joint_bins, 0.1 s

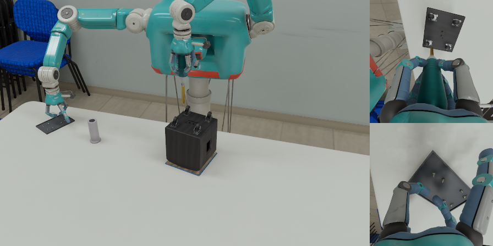R joints 6 94 -43 92 -87 52 -145, 287 -619 791, 0 0 -100, 83 -55 0, 11, tips 0 -12 111, 95 0 109, 0 12 111, -96 0 109. L joints 148 24 -127 90 -20 61 89, 397 7 1126, 0 0 -100, 79 62 0, 26, tips 0 20 122, 20 0 122, 0 -20 122, -21 0 122. Torso joints 460. Base. Camera 1589 264 1693, -82 -17 -55, -20 98 -1

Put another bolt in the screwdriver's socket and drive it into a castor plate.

128 127 128 128 128 128 128 22 128 128 128 128 128 128 128 128 128 128 128 128 128 128 128 128 128 128 128 23 128 128 128 128 128 128 128 128 128 128 128 128 128 128 128 128
